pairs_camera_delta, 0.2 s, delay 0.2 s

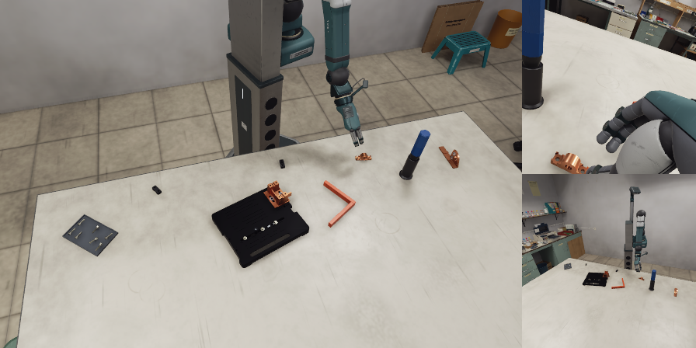R 352 -131 1357, 37 61 70, -3 76 -64, 26, tips 15 26 125, 24 67 125, 7 67 125. Base. Camera 1047, 0 -65 -76

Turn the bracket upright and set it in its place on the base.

position x=+7 y=-3 z=+3 rotation rx=+0.0 ry=-0.6 rz=-0.8 grip=-1 thumb thumb_x=+0 thumb_y=+0 thumb_z=+0 index index_x=+0 index_y=+1 index_z=+0 middle middle_x=+0 middle_y=+1 middle_z=+0 | base forward=+0 left=+0 turn_left=+1.2
